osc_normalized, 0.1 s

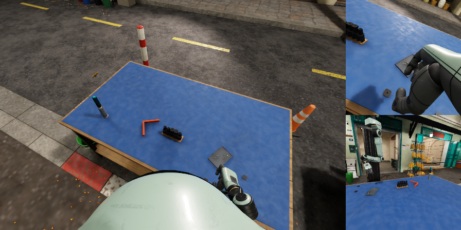R 291 -252 150, 15 28 -95, 87 -49 -1, 22, tips 22 28 129, 22 85 130, 8 53 89, -14 49 79. Base. Camera 104 -6 990, 61 -6 -79, -10 -100 0

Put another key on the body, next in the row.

[0.005, -0.003, -0.063, -0.004, 0.035, 0.157, 0.62, 0.000, 0.000, 0.000, 0.000, 0.000, 0.000, 0.000, 0.000, 0.000, 0.000, 0.000, 0.000, 0.000, 0.000, 0.000]
